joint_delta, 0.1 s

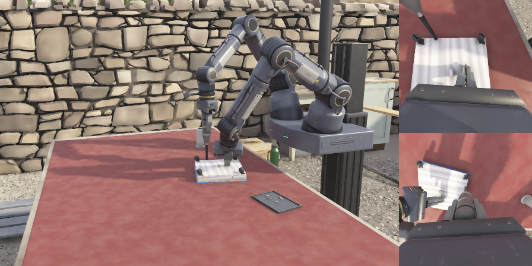R joints -32 49 -16 88 -9 51 20, 499 -43 175, 1 0 -100, 10 -99 0, 36. L joints 5 59 1 95 21 40 51, 447 66 44, -18 -57 -80, -94 33 -2, 2. Torso joints 545. Base. Camera 980 1454 531, -28 -93 -24, -96 29 -2

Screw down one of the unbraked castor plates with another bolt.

R498492500501499504499464 L499502499500499497500499 B500500500
